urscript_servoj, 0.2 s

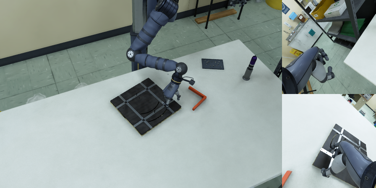R joints -37 20 41 121 6 -102 109, 160 -557 52, 19 0 -98, -67 -73 -13, 49, tips 16 4 123, 15 92 125, 6 44 74, -10 40 65, -22 39 59. L joints 66 42 -63 117 43 -94 67, 540 159 275, 1 0 -100, -100 -10 -1, 12, tips 17 -27 106, 17 -66 108, 7 -43 75, -10 -40 66, -22 -39 60. Torso joints 737. Base. Camera 100 -1607 1369, -8 64 -77, 99 13 0
servoj([-0.6423, 0.3412, 0.7175, 2.1159, 0.1096, -1.7820, 1.8987]) # right
rq_move(125) # right
set_thumb([0.016, 0.004, 0.123]) # right
set_index([0.015, 0.092, 0.125]) # right
set_middle([0.006, 0.044, 0.074]) # right
set_ring([-0.010, 0.040, 0.065]) # right
set_little([-0.022, 0.039, 0.059]) # right
servoj([1.1490, 0.7380, -1.0911, 2.0453, 0.7424, -1.6485, 1.1779]) # left
rq_move(222) # left
set_thumb([0.017, -0.027, 0.106]) # left
set_index([0.017, -0.066, 0.108]) # left
set_middle([0.007, -0.043, 0.075]) # left
set_ring([-0.010, -0.040, 0.066]) # left
set_little([-0.022, -0.039, 0.060]) # left
set_torso([0.737])
set_base([0.000, 0.000, 0.0000])

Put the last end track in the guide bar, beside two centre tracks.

servoj([-0.5966, 0.3809, 0.7404, 2.0943, 0.2123, -1.8938, 1.8375]) # right
rq_move(120) # right
set_thumb([0.017, 0.001, 0.124]) # right
set_index([0.016, 0.092, 0.125]) # right
set_middle([0.007, 0.044, 0.074]) # right
set_ring([-0.010, 0.040, 0.066]) # right
servoj([1.1488, 0.7387, -1.0909, 2.0465, 0.7424, -1.6489, 1.1783]) # left
rq_move(221) # left
set_index([0.017, -0.067, 0.107]) # left
set_little([-0.021, -0.039, 0.060]) # left
set_base([0.000, 0.000, 0.0001])
